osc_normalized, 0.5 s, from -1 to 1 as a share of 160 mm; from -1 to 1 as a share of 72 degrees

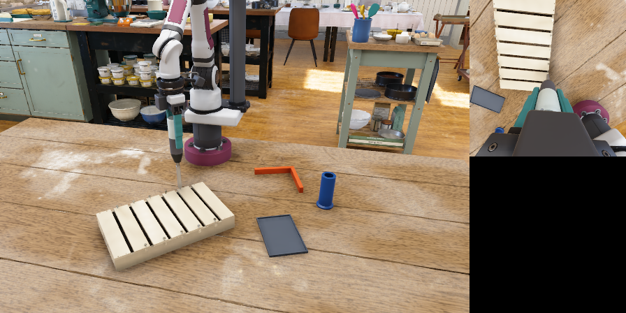R 292 5 954, 0 0 -100, -72 -69 0, 35. Camera 1113 360 1376, -86 -20 -47, -23 97 0

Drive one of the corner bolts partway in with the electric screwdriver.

[0.006, 0.023, 0.001, 0.000, 0.000, 0.000, 0.97]
